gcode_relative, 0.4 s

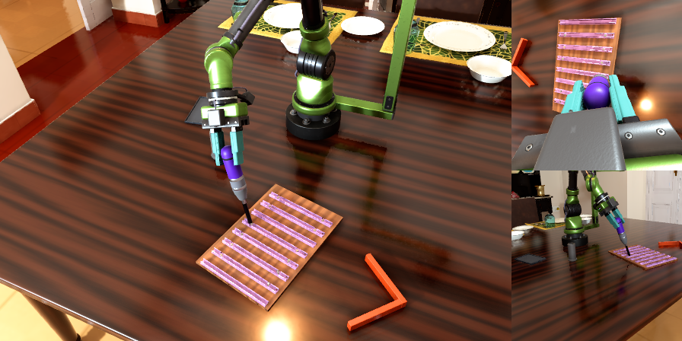R 434 -58 186, 48 28 -83, 7 -96 -28, 35. Camera 1064 321 819, -66 -33 -68, -41 91 -4

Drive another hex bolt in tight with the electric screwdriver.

G91 G1 X3.1 Y6.0 Z3.3 A-1.5 B0.8 C-0.2 S0.0
